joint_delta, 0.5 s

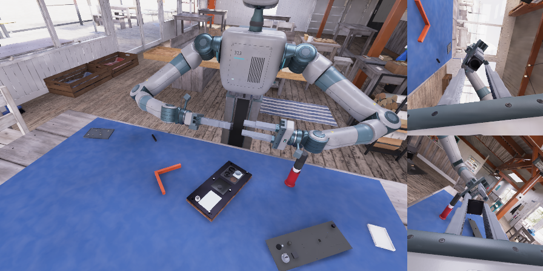R joints 35 48 -50 120 -49 35 -100, 471 -17 290, -1 100 -1, 87 1 50, 35. L joints 46 58 -66 121 -25 30 12, 466 55 291, 1 -100 0, 25 0 97, 48. Torso joints 727. Base. Camera 1121 57 726, -77 -20 -61, -29 96 4

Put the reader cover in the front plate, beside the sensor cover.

R500500500500500500500490 L515477480507482471516500 B500500500
